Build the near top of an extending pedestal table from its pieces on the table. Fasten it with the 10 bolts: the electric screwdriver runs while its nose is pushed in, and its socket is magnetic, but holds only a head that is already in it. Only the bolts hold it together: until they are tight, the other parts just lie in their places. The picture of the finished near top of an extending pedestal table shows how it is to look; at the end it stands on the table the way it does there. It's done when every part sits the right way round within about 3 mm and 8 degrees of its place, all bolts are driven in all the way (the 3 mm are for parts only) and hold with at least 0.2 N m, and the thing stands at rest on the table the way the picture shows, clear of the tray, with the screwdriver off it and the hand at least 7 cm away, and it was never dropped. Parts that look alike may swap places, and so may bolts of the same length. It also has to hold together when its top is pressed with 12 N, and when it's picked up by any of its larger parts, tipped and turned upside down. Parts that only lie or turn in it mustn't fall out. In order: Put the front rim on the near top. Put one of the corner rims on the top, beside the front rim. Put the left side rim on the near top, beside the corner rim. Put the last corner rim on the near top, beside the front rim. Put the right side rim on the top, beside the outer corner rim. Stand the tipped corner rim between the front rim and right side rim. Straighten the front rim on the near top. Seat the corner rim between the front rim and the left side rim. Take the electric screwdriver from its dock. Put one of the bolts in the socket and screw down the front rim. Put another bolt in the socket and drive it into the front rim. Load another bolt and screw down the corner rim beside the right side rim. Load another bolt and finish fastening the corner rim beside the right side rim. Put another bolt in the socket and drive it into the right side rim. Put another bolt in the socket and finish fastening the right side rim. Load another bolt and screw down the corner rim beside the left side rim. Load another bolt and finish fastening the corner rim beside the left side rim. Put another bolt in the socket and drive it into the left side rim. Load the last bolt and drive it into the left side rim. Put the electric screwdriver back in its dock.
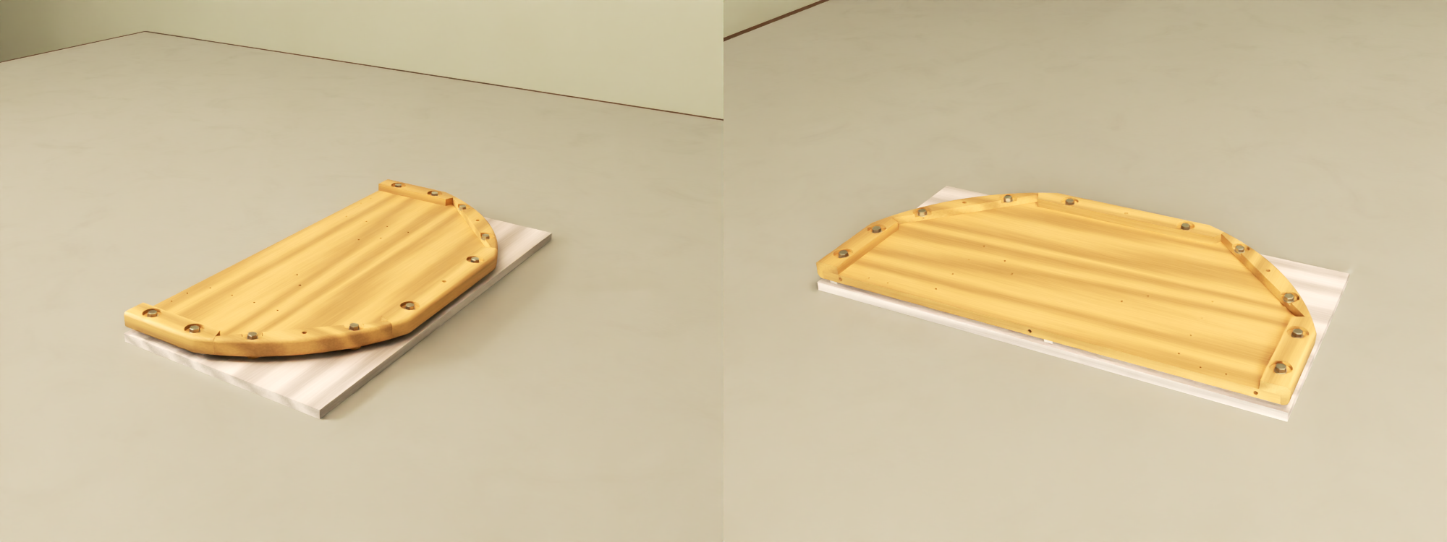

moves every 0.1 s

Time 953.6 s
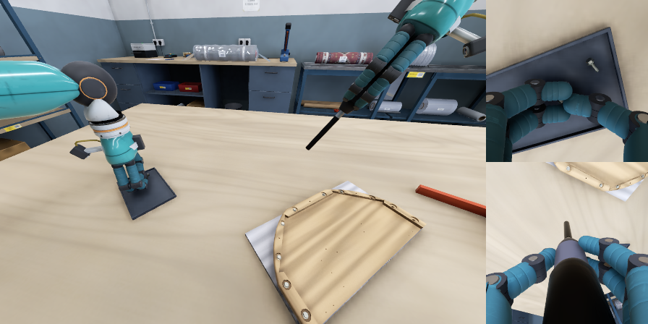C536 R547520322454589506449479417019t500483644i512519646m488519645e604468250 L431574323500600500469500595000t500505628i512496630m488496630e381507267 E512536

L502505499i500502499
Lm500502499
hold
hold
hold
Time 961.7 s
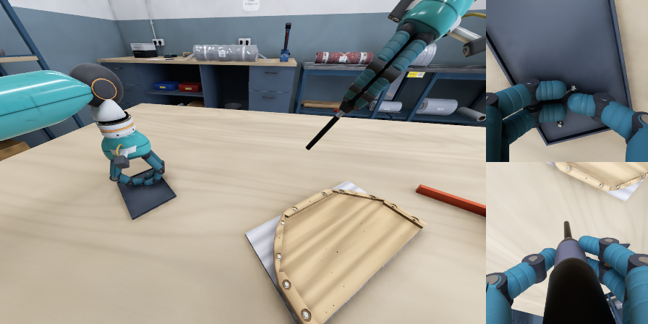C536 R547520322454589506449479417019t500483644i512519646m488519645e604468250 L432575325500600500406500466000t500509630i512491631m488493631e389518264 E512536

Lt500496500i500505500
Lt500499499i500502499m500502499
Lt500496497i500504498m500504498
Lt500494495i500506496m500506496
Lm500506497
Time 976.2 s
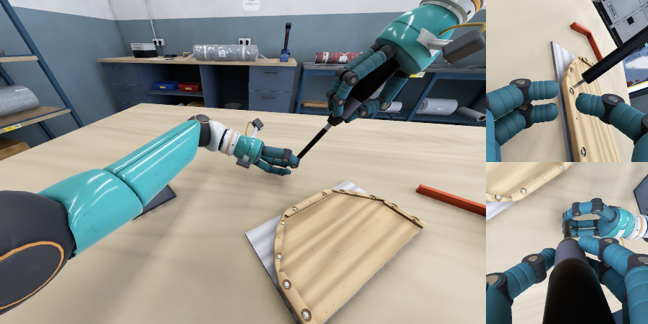C536 R543526320452588507412453494019t500483644i512519646m488519645e605467250 L526560321593532482513426434014t500516629i512485631m488485630e446533262 E512536

hold
hold
hold
Ri500473488
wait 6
R501497499 L497499500
R504493498499500499500 L491497502
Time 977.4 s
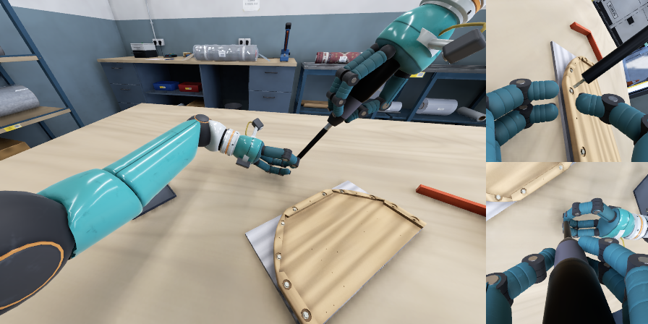C536 R543525320452588507412453494019t500483644i512519646m488519645e605467249 L526560321593532482513426434014t500516629i512485631m488485630e446533262 E512536

R510491496498502496500 L488492502502501499500t500503500i500497500m500497500
R520493492496505491500 L490482501508503497500
R528498486493507486500 L500473498515505496500t500507500i500493500m500493500
R534502484492510482500 L517466495522508494500t500507500i500493500m500493500
R536505484492511481500e502482496 L530462491526510493500t500506500i500494500
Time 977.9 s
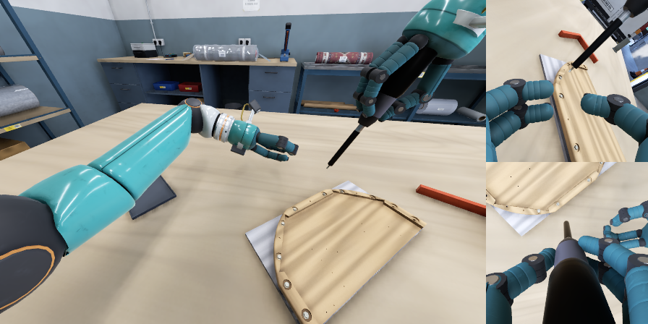C536 R555524314471596503404471508019t500483644i512519646m488519645e607460247 L525548321594530482503442419026t500522629i512479631m488479630e445534262 E512536

R535507485493510481500 L532459489528510492500t500510500i500490500m500490500
R529509487495508484500 L531459488528510492500t500505501i500495500m500495501
R518515491497505490500 L531461489527509492500t500510504i500489506m500488506
R508516496498503495500 L531466490524508492500t500503500i500497500m500496500e519492502
R502513499 L529479491517505494500t500506504i500491507m500491507
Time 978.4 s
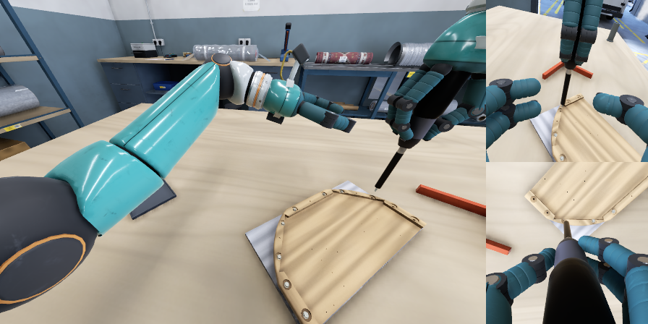C536 R569531308495600496403496522019t500483644i512519646m488519645e607458246 L543527315594526479481491402048t500533632i512468634m488468634e453530264 E512536

R500506501 L525490493510503497500t500507507i500493506m500494506
L517497495
L509499497
L503501499
hold
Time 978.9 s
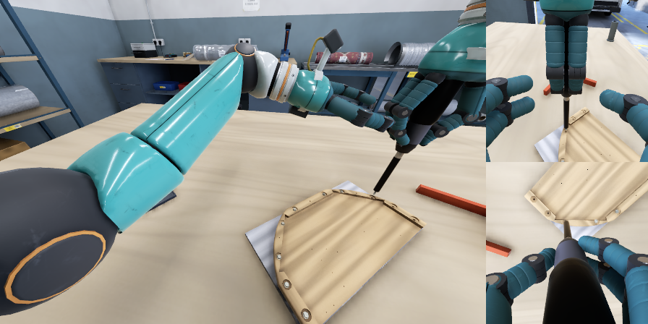C536 R569533308495600496403496522019t500483644i512519646m488519645e607459247 L551524313594525479478500402062t500540639i512461640m488461640e458528263 E512536

L500500500
hold
hold
hold
hold
hold
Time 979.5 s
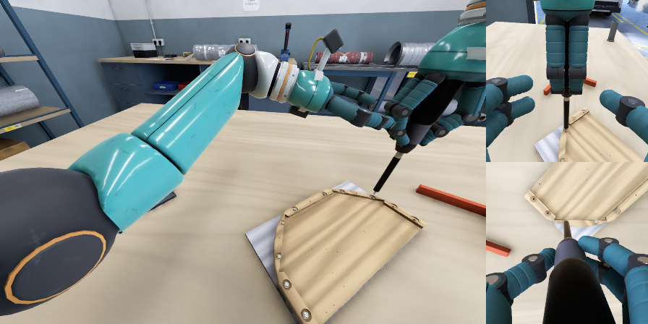C536 R569533308495600496403496522019t500483644i512519646m488519645e607459247 L551524313595525479478500402062t500540639i512461640m488461640e458528263 E512536

hold
hold
hold
hold
hold
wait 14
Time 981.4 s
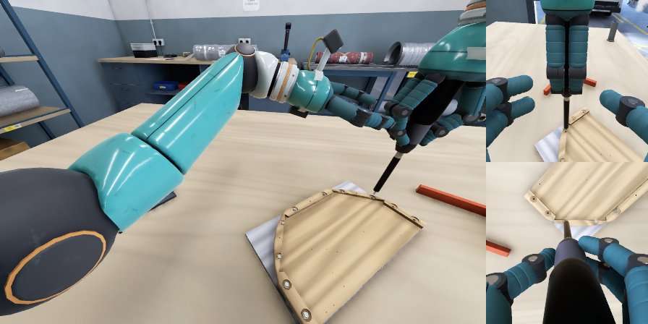C536 R569533308495600496403496522019t500483644i512519646m488519645e607459247 L551524313594525479478500402062t500540639i512461640m488461640e458528263 E512536

hold
R500500499
R500501499
R501501499
R501502500
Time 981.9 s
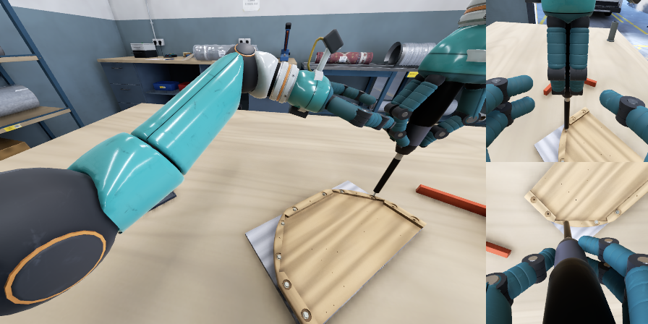C536 R569533308495600496403496522019t500483644i512519646m488519645e607459246 L551524313594525479478500402062t500540639i512461640m488461640e458528263 E512536

R501502501
R500502500
R499502500
hold
hold
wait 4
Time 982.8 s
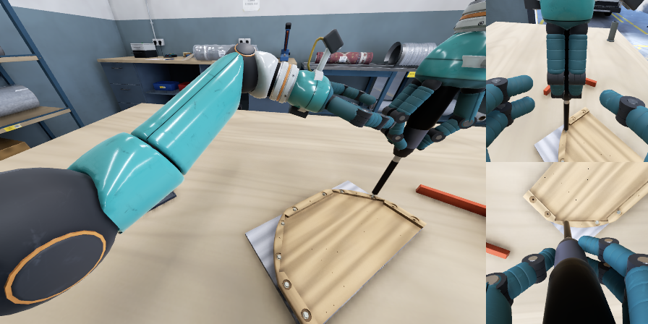C536 R569535308495600496403496522019t500483644i512519646m488519645e607460247 L551524313594525479478500402062t500540639i512461640m488461640e458528263 E512536

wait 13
R501500500
hold
R500500500
R500500501
hold
R500500500
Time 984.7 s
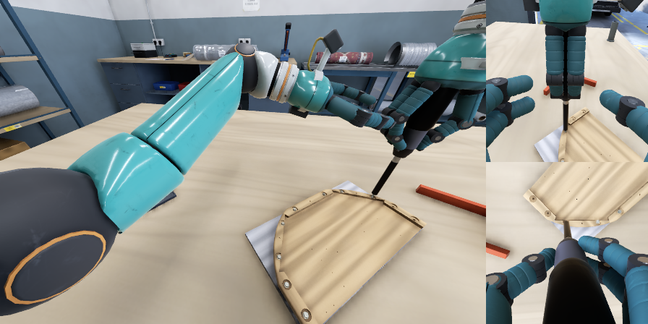C536 R569535309495600496403496522019t500483644i512519646m488519645e607460247 L551524313594525479478500402062t500540639i512461640m488461640e458528263 E512536

hold
R500500500
hold
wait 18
R500500500
hold
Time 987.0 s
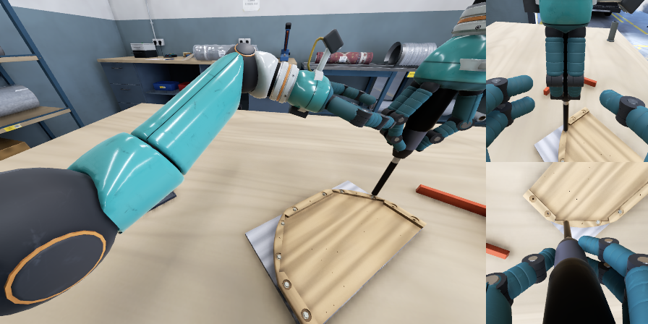C536 R569535309495600496403496522019t500483644i512519646m488519645e607460247 L551524313594525479478500402062t500540639i512461640m488461640e458528263 E512536

R501501499
R501501499
R500501500
R500501500t500528486
R500501500
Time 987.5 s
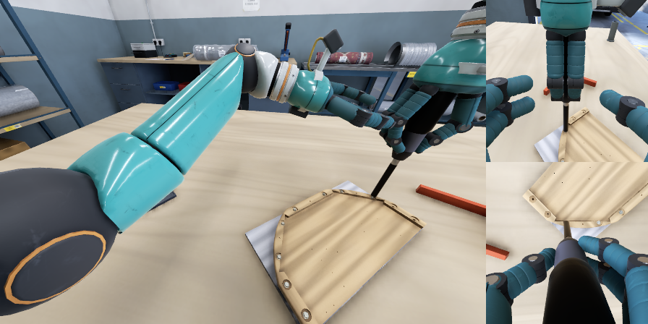C536 R569536308495600496403496522019t500483644i512519646m488519645e607461247 L551524313594525479478500402062t500540639i512461640m488461640e458528263 E512536

hold
R500500500
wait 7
Rt500524489i500477491m500482493 L503500499500500499500
Rt500520491i500480492m500485494 L508501498500500497500
Rt500518492i500482493m500486495 L514502498499500495500i500501499
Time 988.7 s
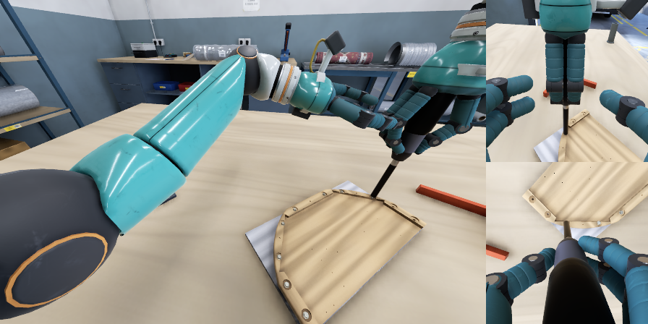C536 R569537308495600496403496522019t500482645i512519647m488519645e607461247 L553525312595523479478500402062t500540639i512461640m488461640e459528263 E512536

R500500500t500516494i500483494m500488496 L521503497498500493500
Rt500515494m500489496 L526503496498500492500t500499499m500500499
Ri500484494 L527503495499500492500
R500501499t500514495m500490497 L525503495499500492500t500496495i500505493m500505493
Ri500485495 L522503496498499492500t500496494
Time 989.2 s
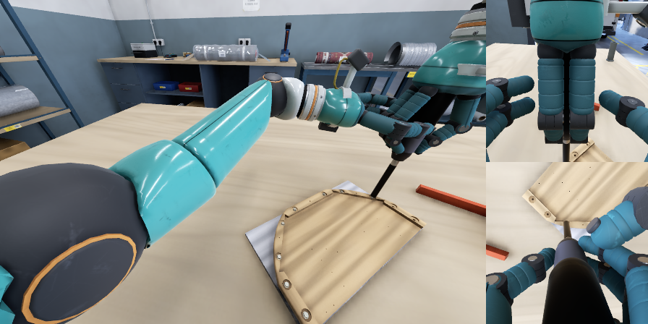C536 R569537308495600496403496522020t500482645i512519647m488519645e607461247 L565526310597510478478500403060t500539638i512462639m488462639e467525261 E512536

R500501500t500513495m500491497 L518503496499499494500t500491492i500504493m500505493
L513502497499500496500t500493495i500504496m500504496
L507500499t500500498i500504498m500504498
Ri500486495 L503500499500500499500t500502499i500504499m500504499
Lt500501500
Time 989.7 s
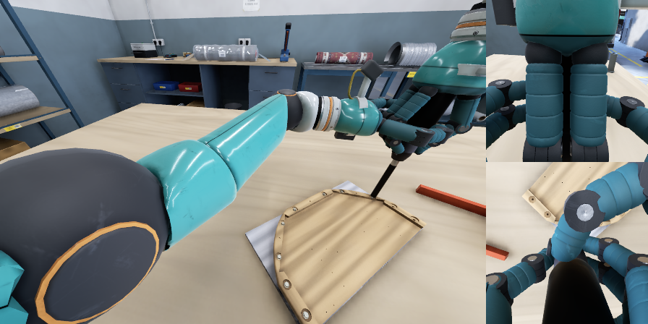C536 R569537308495600496403496522020t500482645i512519647m488519646e607461247 L572527308598501478478500402045t500532630i512470631m488470631e472523261 E512536

L500500500t500498500
Lt500497500i500505500m500505500
Lt500496500m500505500
Lt500494500i500505500m500505500
Li500505500m500505500
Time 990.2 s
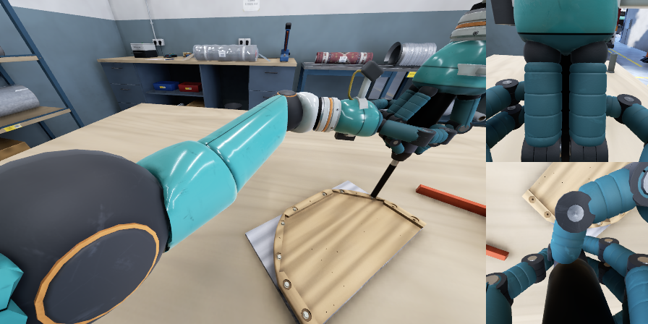C536 R569537308495600496403496522020t500482645i512519647m488519646e607461247 L572527308598501478478500402037t500529629i512475630m488475631e472523260 E512536

Lt500496500i500500501m500505500
Lt500497500i500499500m500505500
Lt500502500i500501500m500501500
Lt500499498i500504498m500503498
Lt500495497i500507498m500506497
Lt500492496i500508497m500508496
hold
Lt500492497i500508497m500508497
hold
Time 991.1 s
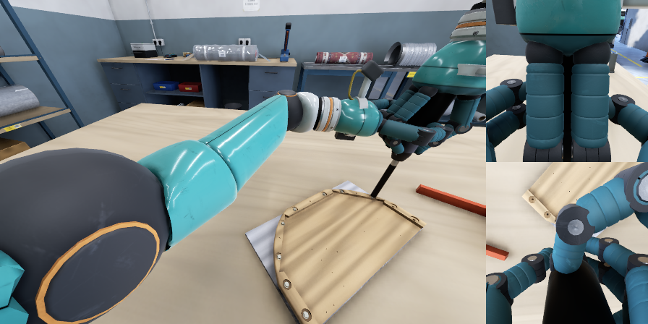C536 R569537308495600496403496522020t500482645i512519647m488519646e607461247 L572527308598501478478500402028t500524628i512478630m488479630e472523261 E512536

Li500508497m500508497
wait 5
L500500500
R501502500
R501504500500500500500 L501501501
L501502501
R500504501 L500502500
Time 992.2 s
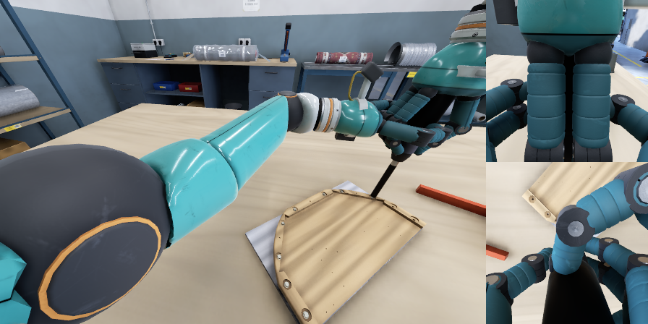C536 R569537308495600497403496522020t500482645i512519647m488519646e607461247 L572527308598501478478500402028t500524629i512479630m488480630e472522261 E512536

R500504500
hold
R501503500 L501501500
hold
L500501500
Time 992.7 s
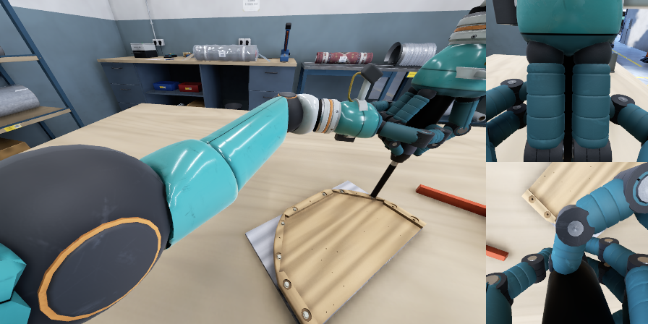C536 R569538308495600497403496522020t500482645i512519647m488519646e607461247 L572528308598501478478500402028t500524629i512479630m488480630e472522261 E512536

hold
R501503501 L500501500
hold
R500503501 L500501500
hold
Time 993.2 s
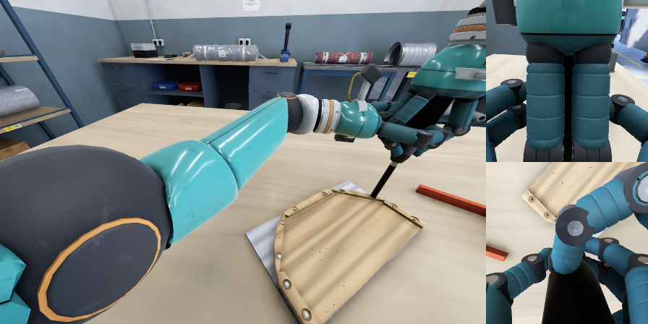C536 R569538308495600496403496522020t500482645i512519647m488519646e607462247 L572528308598501478478500402028t500524629i512479630m488480630e472522261 E512536

Rm500492497
R501503500 L501501499
Li500508497
hold
R500503501 L500501499
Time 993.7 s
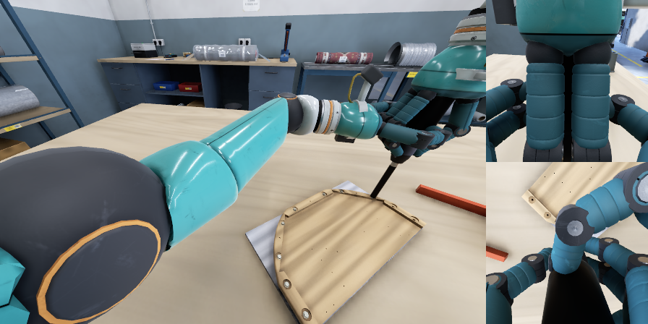C536 R569538308495600497403496522020t500482645i512519647m488519645e607462247 L572528308598501478478500402028t500524629i512479630m488480630e472523261 E512536

L499501500e495502502
R500503501
L500501500
R501503501
R501504501 L500501500
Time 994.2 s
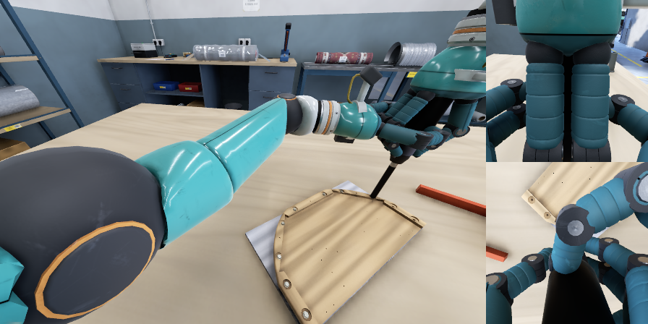C536 R569538308495600497403496522020t500482645i512519647m488519645e607462247 L572528308598501478478500402028t500524629i512479630m488480630e471523261 E512536

hold
L500501501
hold
L500501500
hold
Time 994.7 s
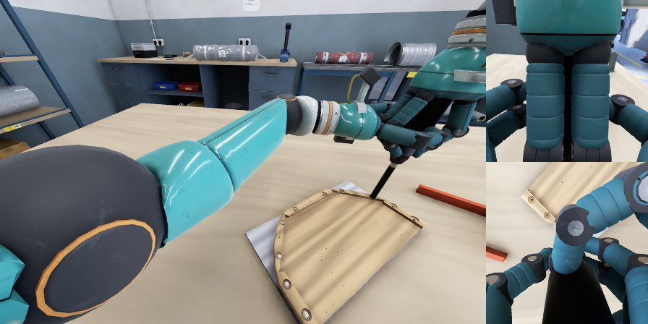C536 R569538308495600496403496522020t500482645i512519647m488519645e607462247 L572528308598501478478500402028t500524629i512479630m488480630e471523261 E512536

R501504500 L500502500
hold
L500502500
hold
hold
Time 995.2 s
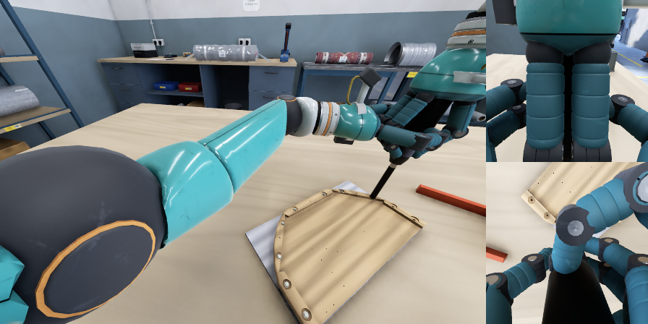C536 R569539308495600497403496522020t500482645i512519647m488519645e607462247 L572529308598501478478500402028t500524629i512479630m488480630e471523261 E512536

hold
Lm500507498
hold
hold
hold
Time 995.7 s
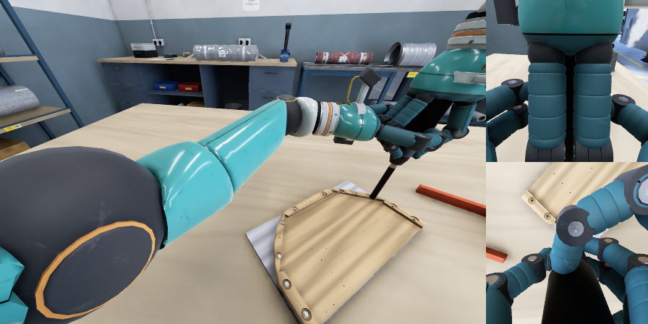C536 R569539308495600496402496522020t500482645i512519647m488520645e607462247 L572529308598501478478500402028t500525630i512479629m488480630e471523261 E512536

hold
hold
R500503501
R501503501 L500502500
hold
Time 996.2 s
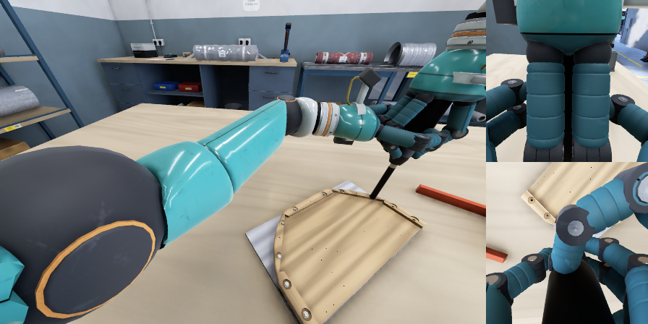C536 R569539308495600496403496522020t500482645i512519647m488519645e607462247 L572529308598501478478500402028t500524629i512479630m488480630e471523261 E512536

hold
hold
R501503502
hold
hold
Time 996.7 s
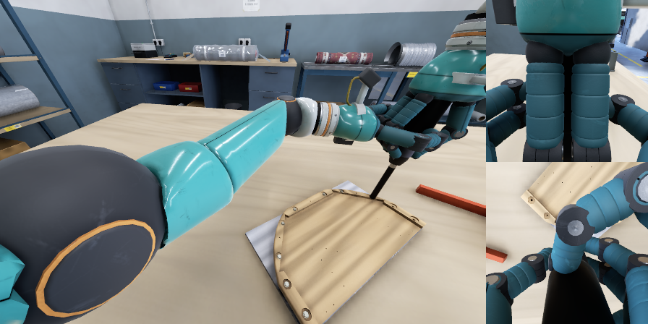C536 R569539308495600496403496522020t500482645i512519647m488519645e607462247 L572529308598501478478500402028t500524629i512479630m488480631e471523262 E512536

R501503501m500492498
hold
hold
hold
hold
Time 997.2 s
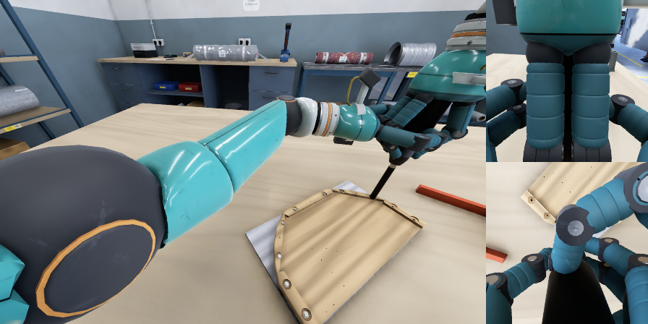C536 R569539308495600496403496522020t500482645i512519647m488519645e607462247 L572529308598501478478500402028t500524629i512479630m488480631e471523261 E512536

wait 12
Rt500521490i500480492m500486495 Lt500487494i500512495m500511495
Rt500529485i500474489m500479492 L500500500t500482491i500516493m500515493
R501501501t500529484i500473488 Lt500491496i500508497m500508497
Rt500529484m500479491 L500499500t500501500i500500501m500500501
R502501501500500501500 L498498500t500502500i500499500m500499500
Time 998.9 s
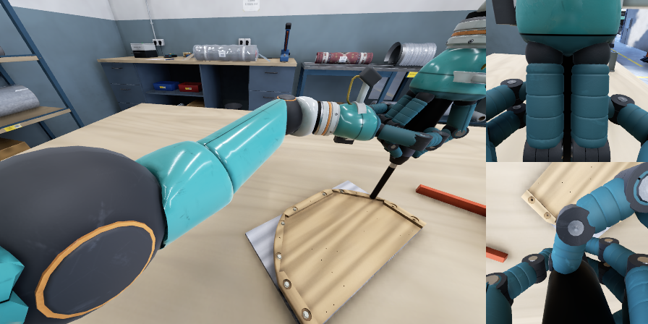C536 R569539308495600496403496522019t500483644i512519646m488519645e607462247 L572529308598501478478500402029t500524629i512478631m488479631e471523261 E512536

R504501500501500503500e503498496 L493497501501500502500t500503500i500497500m500497500
R508502499501500505500 L485497504501500505500t500501500i500500499m500500499
R512502498502500509500 L476497507502500508500t500502500i500500499m500500499
R514504496502500512500 L473499507502500510500t500508501i500491501m500490501
R516505496503500513500i500473488 L473498506502500509500t500512508i500487508m500486508
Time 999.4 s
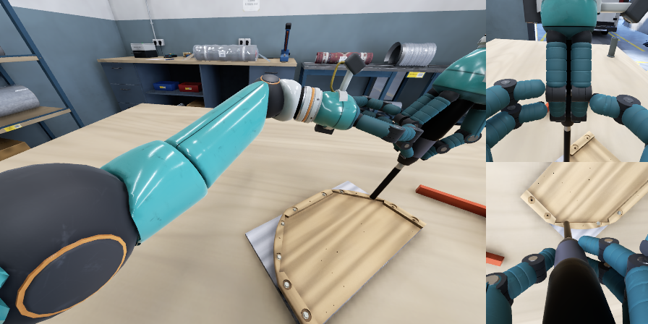C536 R574539307481598500404481521019t500483644i512519646m488519645e612463241 L562528311597514478478500402041t500530630i512471632m488473632e464526262 E512536

R517507497503501514500 L477498504502500507500t500512509i500488508m500486508
R517508497503500514500m500479492 L486499502501500505500t500507507i500492507m500491507
R515507497502500512500 L494499501500500503500
R513507497502500510500 L498500501m500499501
R511505498502500508500
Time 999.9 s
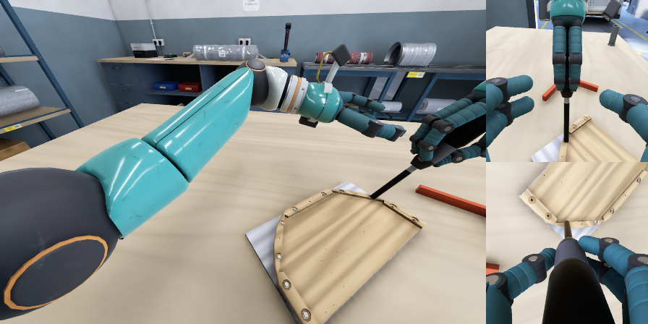C536 R581541306460592504411460520019t500483644i512519646m488519645e618469232 L556527312595521479479500402062t500539639i512461640m488461640e459528263 E512536

R508504498501500506500
R505501499501500503500
R502498499 Lt500501500
R501497499
hold
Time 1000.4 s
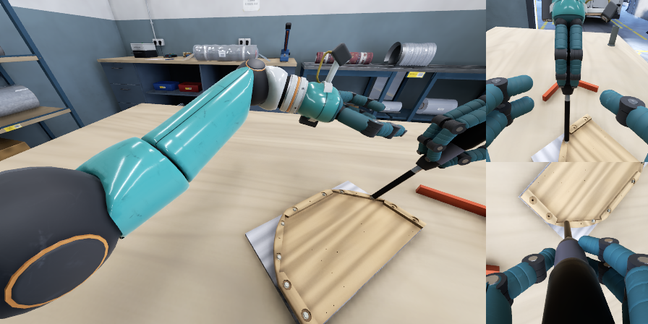C536 R583541305454589506413454519019t500483644i512519646m488519645e620470230 L556527312595521479478500402062t500540639i512461640m488461640e459528263 E512536

hold
hold
hold
hold
hold
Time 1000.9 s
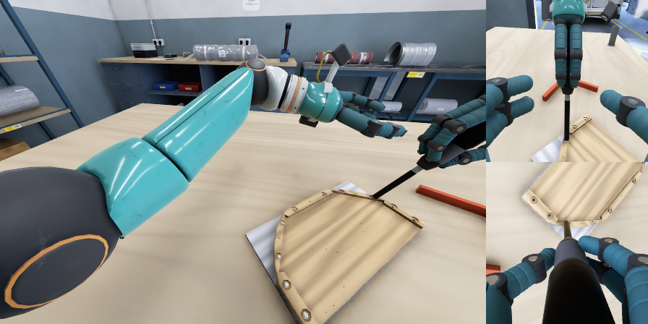C536 R583541305455589506413455519019t500483644i512519646m488519645e619470230 L556527312595521479478500402062t500540639i512461640m488461640e459528263 E512536

hold
hold
hold
hold
R500499500
